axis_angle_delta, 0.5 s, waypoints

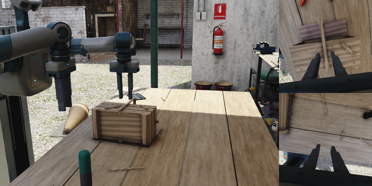R 470 -403 1018, 0 1 -100, 1 -100 -1, 36. L 597 -61 963, 1 1 -100, 100 -9 0, 36. Base. Camera 962 -1292 1329, -23 94 -26, 97 23 -2

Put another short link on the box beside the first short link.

right position: 2.3 -9.1 -15.5; rotation: -0.21 0.00 0.98 2.1
left rotation: -0.63 -0.77 0.10 0.1
base: 0.0 0.0 0.0
